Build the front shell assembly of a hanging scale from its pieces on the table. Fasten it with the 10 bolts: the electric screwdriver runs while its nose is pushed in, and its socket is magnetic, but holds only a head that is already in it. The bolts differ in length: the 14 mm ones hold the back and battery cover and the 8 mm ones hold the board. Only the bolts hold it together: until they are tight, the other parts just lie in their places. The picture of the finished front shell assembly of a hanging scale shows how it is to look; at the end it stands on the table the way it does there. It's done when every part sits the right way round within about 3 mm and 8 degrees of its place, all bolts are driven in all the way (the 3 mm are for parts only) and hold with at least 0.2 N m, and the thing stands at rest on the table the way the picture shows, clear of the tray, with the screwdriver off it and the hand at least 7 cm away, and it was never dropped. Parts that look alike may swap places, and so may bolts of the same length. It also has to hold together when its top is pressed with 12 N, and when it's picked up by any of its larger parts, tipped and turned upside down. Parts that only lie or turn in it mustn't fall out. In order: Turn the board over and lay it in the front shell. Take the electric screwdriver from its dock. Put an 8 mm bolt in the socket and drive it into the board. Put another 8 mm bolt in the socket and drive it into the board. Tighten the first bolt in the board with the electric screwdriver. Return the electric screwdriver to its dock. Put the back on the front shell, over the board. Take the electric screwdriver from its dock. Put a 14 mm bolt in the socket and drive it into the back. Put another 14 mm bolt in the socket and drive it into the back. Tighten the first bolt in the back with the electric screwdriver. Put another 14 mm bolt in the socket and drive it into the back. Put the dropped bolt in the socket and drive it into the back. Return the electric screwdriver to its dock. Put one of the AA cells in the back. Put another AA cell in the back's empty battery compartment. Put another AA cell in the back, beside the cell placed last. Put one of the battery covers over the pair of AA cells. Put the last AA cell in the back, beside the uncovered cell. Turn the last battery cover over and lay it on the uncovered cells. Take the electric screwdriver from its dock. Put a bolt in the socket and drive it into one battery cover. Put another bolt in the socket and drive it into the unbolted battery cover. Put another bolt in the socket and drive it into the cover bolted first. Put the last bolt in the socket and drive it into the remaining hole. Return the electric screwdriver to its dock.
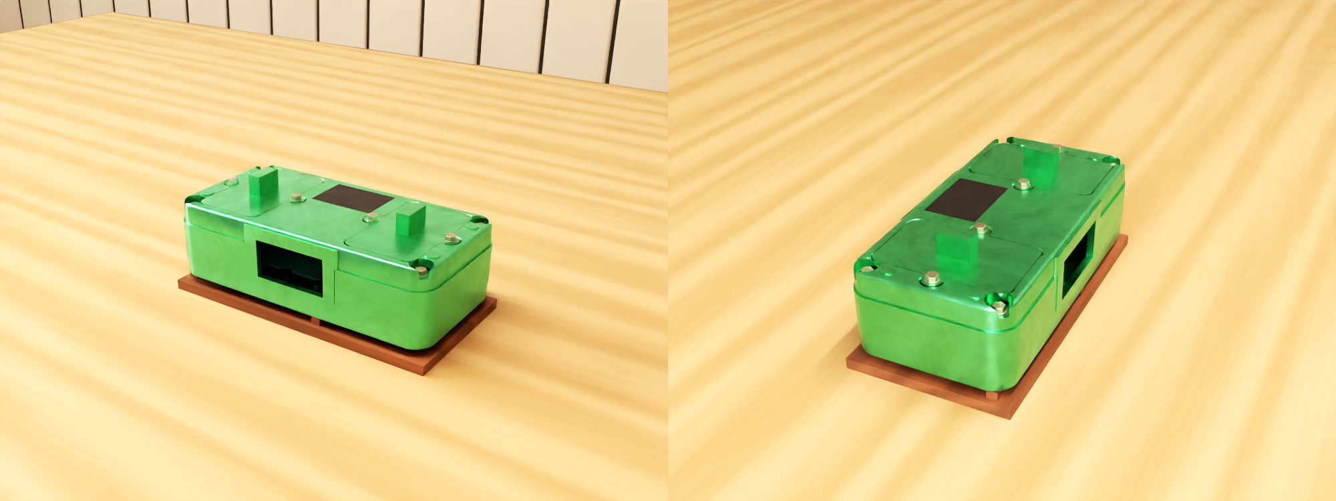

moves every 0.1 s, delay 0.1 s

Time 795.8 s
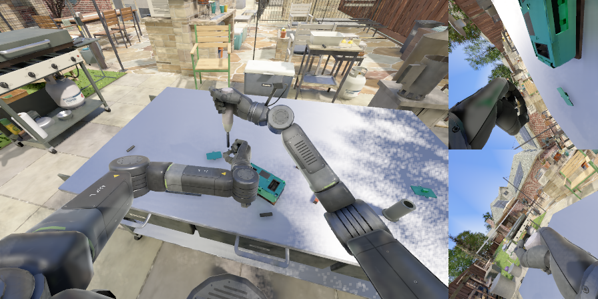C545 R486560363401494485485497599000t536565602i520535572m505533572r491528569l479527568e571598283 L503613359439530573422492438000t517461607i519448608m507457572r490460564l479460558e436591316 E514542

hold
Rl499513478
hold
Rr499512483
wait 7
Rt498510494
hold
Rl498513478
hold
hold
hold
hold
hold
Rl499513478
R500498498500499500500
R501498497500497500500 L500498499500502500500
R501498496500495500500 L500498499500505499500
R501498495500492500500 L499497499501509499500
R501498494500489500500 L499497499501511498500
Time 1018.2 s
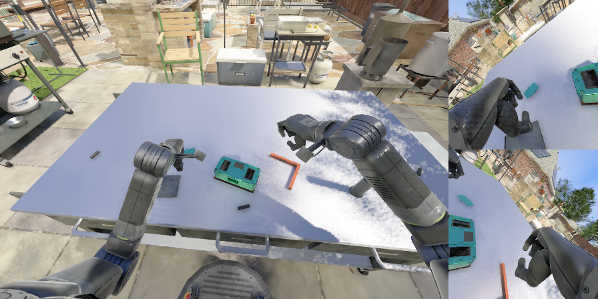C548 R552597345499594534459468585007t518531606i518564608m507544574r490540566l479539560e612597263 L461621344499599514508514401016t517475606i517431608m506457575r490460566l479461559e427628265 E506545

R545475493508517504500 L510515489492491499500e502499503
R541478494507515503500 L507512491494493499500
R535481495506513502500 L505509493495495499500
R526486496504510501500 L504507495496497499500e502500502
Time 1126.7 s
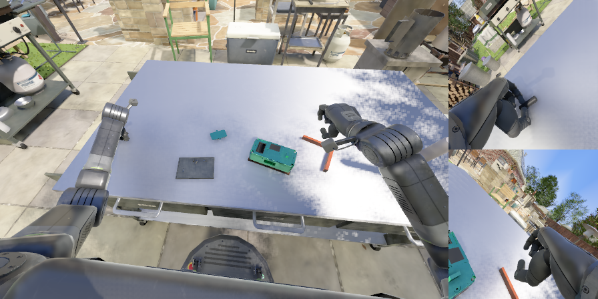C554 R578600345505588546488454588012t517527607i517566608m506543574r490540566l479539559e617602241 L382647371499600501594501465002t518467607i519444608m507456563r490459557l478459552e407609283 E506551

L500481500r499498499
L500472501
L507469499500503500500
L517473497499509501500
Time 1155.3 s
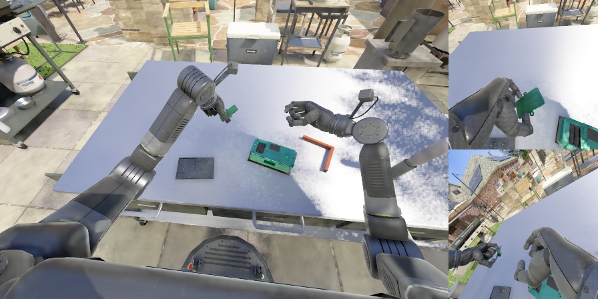C554 R547593350403524507510513599014t517526607i517567608m506543574r490540566l479539559e594617253 L502605363550586495530477408022t517479606i517428608m506456568r490459561l479459555e435604301 E506551

R480499503490499526500 L512473490498499484500e501500500
R480498503491499525500 L512475489498498484500e497498500
R479499502491499526500 L510476489498499485500
R478499502491499525500 L508479491498499487500
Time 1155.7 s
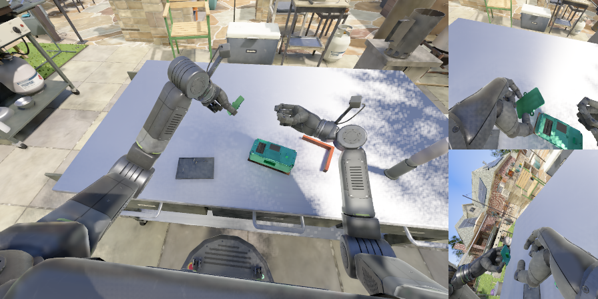C554 R540592352401489504501528596014t517526607i517567608m506543574r490540566l479539559e583622253 L508594360568573494526468409022t517479606i517428608m506456568r490459561l479459555e434603301 E506551

R478499502491499525500e475510495 L508481492498499489500e504502499
R481499502492499522500e486506495 L508484493498499490500t500497499
R485499501493500519500e494504495 L506487494499500492500e498499501
R489498500495500514500 L503491496500500495500
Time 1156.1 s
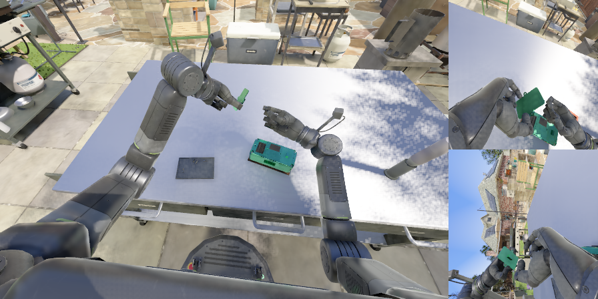C554 R532590354410456506488538592014t517526607i517567608m506543574r490540566l479539559e574626252 L512586357579560493522461410022t517479606i517428608m506456568r490459561l479459555e436603301 E506551

R493499500496500509500e499501498 L501494497500500497500e491496502
R496499500498500504500 L500496498500500498500
hold
R499499499 L500499499
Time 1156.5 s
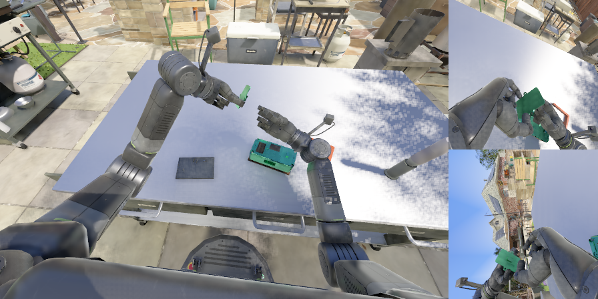C554 R529590354417444509482541589014t517526607i517567608m506543574r490540566l479539559e573627251 L513583356583556493519460411022t517479606i517428608m506456568r490459561l479459555e433602302 E506551

hold
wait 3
E495489
Lt500497500 E487465
E478441
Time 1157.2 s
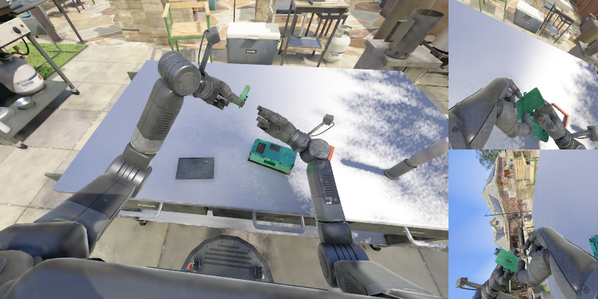C554 R529590354417444509482541589014t517526607i517567608m506543574r490540566l479539559e573627251 L512584356583556493520459411022t517479606i517428608m506456568r490459561l479459555e433602301 E506551

E475432
E480446
hold
hold
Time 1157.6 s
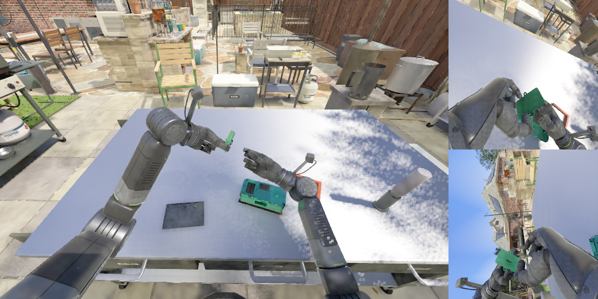C540 R517595354417444501474541587014t517526607i517567608m506543574r490540566l479539559e570632255 L501588353583556500528459413022t517479607i517428608m506456568r490459561l479459555e427607292 E500537

hold
hold
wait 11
R499498499 Lt501496499
R495496499e506498503
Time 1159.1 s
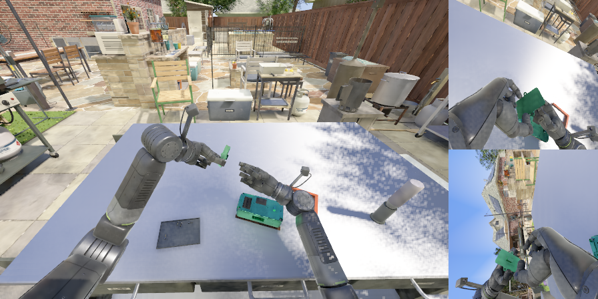C537 R515596353417444500472541587014t517526607i517567608m506543574r490540566l479539559e570633255 L499589353583556502529459413022t517479607i517428608m506456568r490459561l479459555e426608290 E499534

R490492499501499499500
R484488500501500497500
R478485501501500496500
R475483501502500496500
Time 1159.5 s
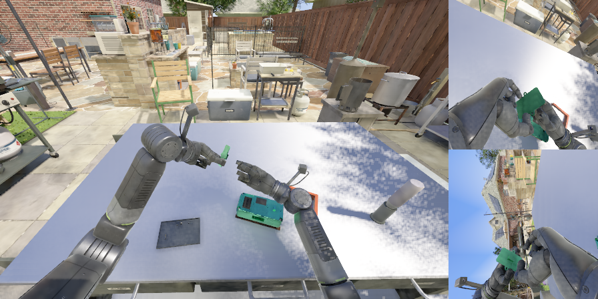C537 R511594354416446499473541587014t517526607i517567608m506543574r490540566l479539559e571632257 L498589353583556502529459413022t517479607i517428608m506456568r490459561l479459555e426608290 E499534

R477483501502500497500e501494514
R481486499501500498500
R486490499e504495509
R489493499500500499500
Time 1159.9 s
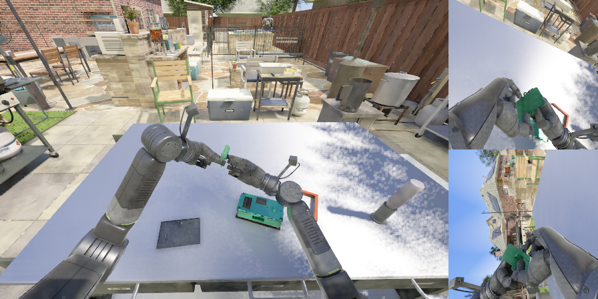C537 R502588354414450498474540588014t517526607i517567608m506543574r490540566l479539559e572630262 L499589353583556502529459413022t517479607i517428608m506456568r490459561l479459555e426608290 E499534

R492494499
hold
R498498498
hold
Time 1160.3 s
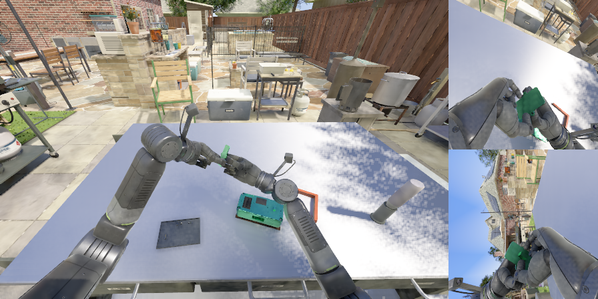C537 R499586354413450498475541588014t517527606i517567608m506543574r490540566l479539559e572629264 L498589353583556502529459413022t517479607i517428608m506456568r490459561l479459555e426608290 E499534

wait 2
Rt500499500
Rt500505500i500495500
hold
Rt500504500i500495500
Rt500502500i500495500 Lt499497499
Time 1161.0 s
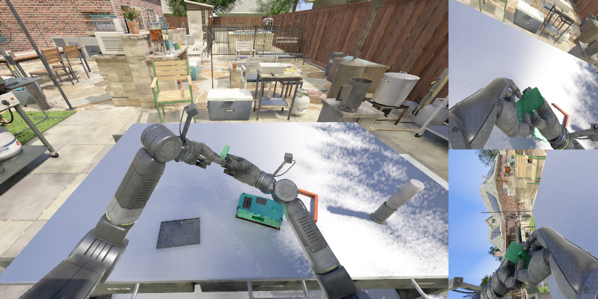C537 R499586354413450498475541588010t517529606i517565608m506543574r490540566l479539559e572629264 L498589353583556502529460413022t517479607i517428608m506456568r490459561l479459555e426608290 E499534

Ri500495500
Rt500502500i500495500
Rt500503500i500495500
Rt500504500i500495500
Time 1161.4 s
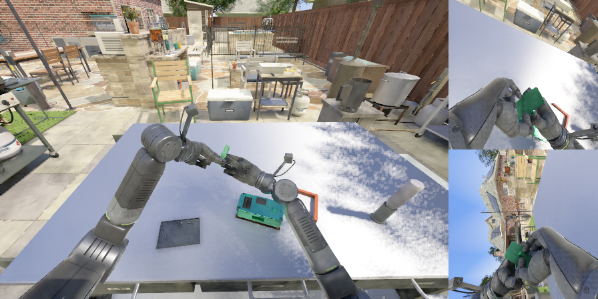C537 R499586354413450498475541588003t517532606i518558608m506543574r490540566l479539559e572629264 L498589353583556502529459413022t517479607i517428608m506456568r490459561l479459555e426608290 E499534

Rt500499500i500495500 Lt500497499
Rt500499500i500497500 Lt500498499i500502499
Rt501502499i501499499m500500499r500500499l500500499 Lt500499500i500501500
Ri500499499m500500497r500500497l500500497 Lt500501500i500499500
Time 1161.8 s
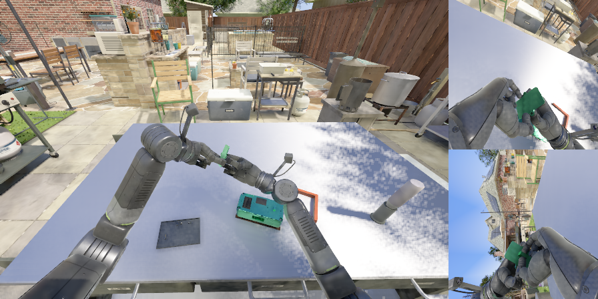C537 R499586354413450498475541588001t517533607i519554608m506543574r490540566l479539559e572629264 L498589353583556502529459413022t517479607i517428608m506456568r490459561l479459555e426608290 E499534

Rt500504499i500498499 Lt500502500i500498500
Rt500503499m500500497r500500497l500500498 Lt499503500i500497500
Rm500500497r500500497l500501498 Lt499503500i499497500
Ri501497499m500500497 Lt499505502i499495502m500500502r500500502l500500501
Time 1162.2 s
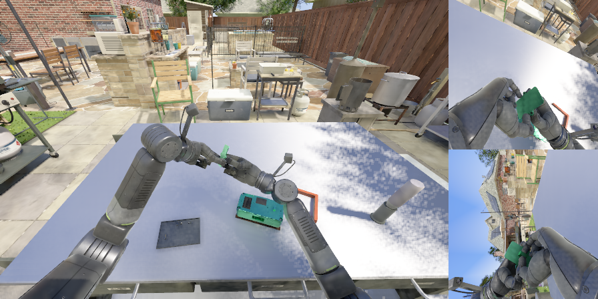C537 R499586354413450498475541588000t517534606i519554608m506543571r490540563l479540557e572629264 L499589353583556502529459413024t517480607i517426608m506456568r490459561l479459555e426608290 E499534

Rr500501498 Lm500500504r500501503l500501503
Rl500500499 Li500497501m500500505
Ri500497498m500501499 Lr500500502l500501503
L498498499r500500502
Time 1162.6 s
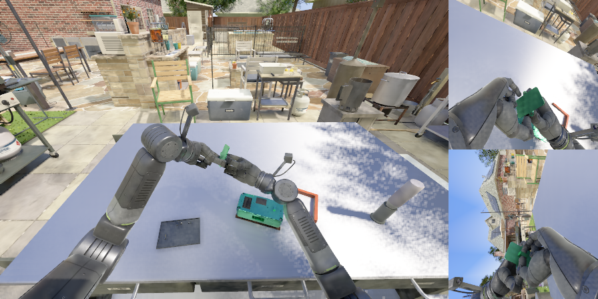C537 R499586354413450498475541588000t517535606i519554608m506543568r490541560l478540555e572629264 L499589353583556502529459413032t516486608i516421610m506456572r490460564l478460558e426608290 E499534

L495495498m500500501r500500502
L490491498
L484487498
L479484498
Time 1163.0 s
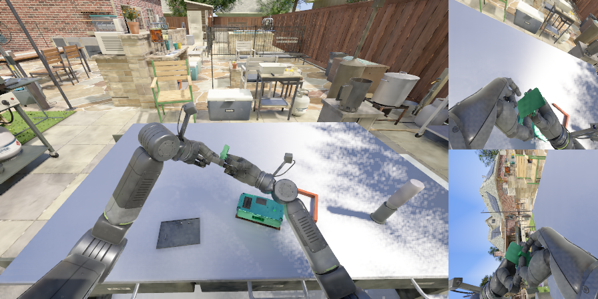C537 R499586354413450498475541588000t517535606i519554608m506544567r490541560l478540554e572629264 L497588353583556502529460413032t516486609i516421609m506456574r490460566l478461559e425608290 E499534

L476484499
L478485499
L485488499
L492493499
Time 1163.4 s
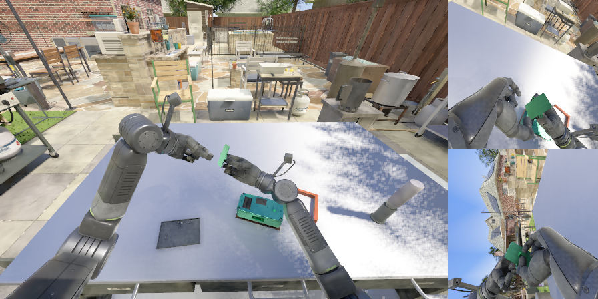C537 R499586354413450498475541588000t517535606i519554608m506544567r490541560l478540554e572629264 L488582353583556502529459413032t516486609i516421609m506456574r490460566l478461559e420605291 E499534

L497496499
hold
hold
hold
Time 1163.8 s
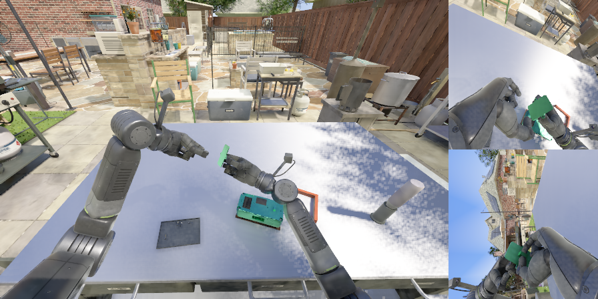C537 R499586354413450498475541588000t517535606i519554608m506544567r490541560l478540554e572629264 L486580353583556502529459413032t516486609i516421609m506456574r490460566l478461559e419604291 E499534

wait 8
R501500499502499499500 L499500499
R503501499504498498500 L497500499501500501500
R504504500507496495500 L495501498502501503500
R506507500510494491500 L493502498504502505500
R508510500514492488500 L490504498505503507500
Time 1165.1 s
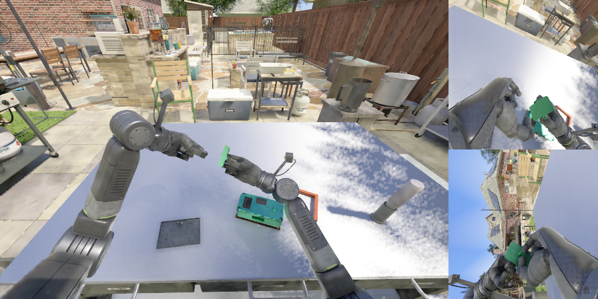C537 R499587354412453493473537589000t517535606i519554608m506544567r490541560l478540554e572628265 L485581352582557502530461413032t516486609i516421609m506456574r490460566l478461559e418604291 E499534

R510513499517490486500 L487505498506503508500
R509513499519489485500 L484507498507504510500
R509513498520489484500 L481508498508505512500
R510513498521489484500 L479508497509506513500
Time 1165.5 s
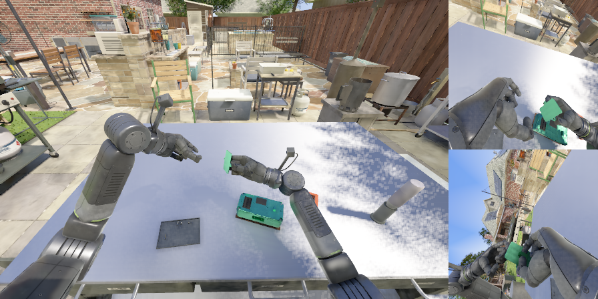C537 R502593353407474473467523592000t517535606i519554608m506544567r490541560l478540554e575624270 L480584352575566504529471409032t516486609i516421609m506456574r490460566l478461559e413603289 E499534

R510514498520488484500 L479508497510506514500
R509514499520488483500 L479509497510506514500
R509514498520489483500 L479508497510505514500
R509513498521489484500 L479508497510505514500
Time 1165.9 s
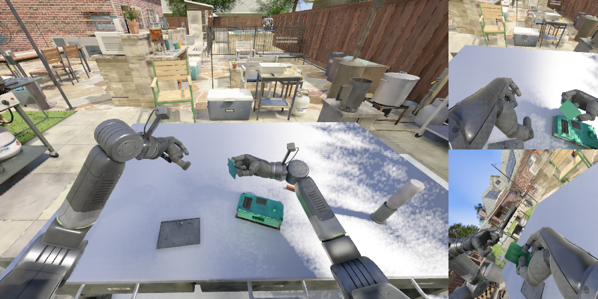C537 R506600352411505455456505589000t517535606i519554608m506544567r490541560l478540554e578618278 L471588352562578508525489404032t516486609i516421609m506456574r490460566l478461559e405603285 E499534

R508513497521488484500 L479508497510506514500
R508512496520488483500 L479510497510506514500
R508513496520489483500 L479510497510506514500
R508512496520489484500 L479509496510506514500
